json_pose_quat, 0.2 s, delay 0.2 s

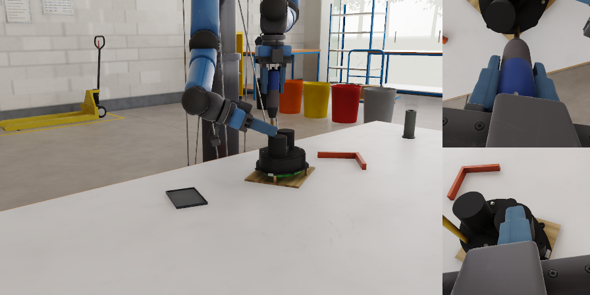R 501 -324 141, 52 76 -39, 82 -57 0, 0. L 432 -253 243, -1 1 -100, -50 -87 0, 39. Base. Camera 1285 -1140 389, -75 61 -25, 63 77 -1
{"right": {"position": [0.501, -0.324, 0.141], "rotation": [0.258, -0.739, -0.386, -0.488], "gripper": 0.000}, "left": {"position": [0.432, -0.253, 0.243], "rotation": [0.001, -0.966, 0.258, 0.004], "gripper": 0.039}, "base": [0.000, 0.000, 0.000]}

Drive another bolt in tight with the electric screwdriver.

{"right": {"position": [0.502, -0.325, 0.138], "rotation": [0.258, -0.742, -0.387, -0.483]}, "left": {"position": [0.433, -0.253, 0.237], "rotation": [0.000, -0.966, 0.258, 0.005], "gripper": 0.000}}
